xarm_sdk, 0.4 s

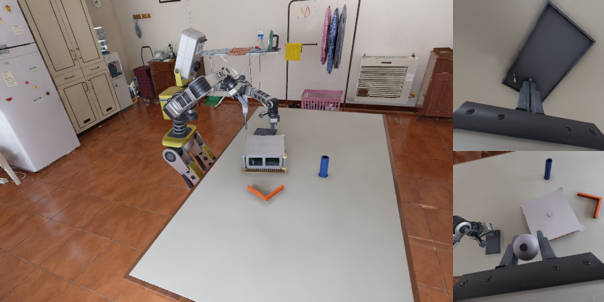R 419 -40 321, 58 0 -82, 0 -100 0, 35. L 529 221 15, 0 0 -100, -25 97 0, 1. Base. Camera 768 -1410 873, -29 80 -52, 95 29 -9
right.set_servo_cartesian([418.7, -39.8, 320.9, 180.0, -35.4, 0.1])
right.set_gripper_position(267)
left.set_servo_cartesian([529.4, 221.1, 15.0, 179.9, -0.2, -165.5])
left.set_gripper_position(7)
base.move(0.0, 0.0, 0.0)

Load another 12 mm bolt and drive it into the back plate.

right.set_servo_cartesian([418.8, -39.7, 321.7, 180.0, -35.4, 0.1])
right.set_gripper_position(115)
left.set_servo_cartesian([529.1, 221.5, 13.1, 179.9, -0.3, -165.5])
left.set_gripper_position(0)
base.move(0.1, 0.0, 0.0)
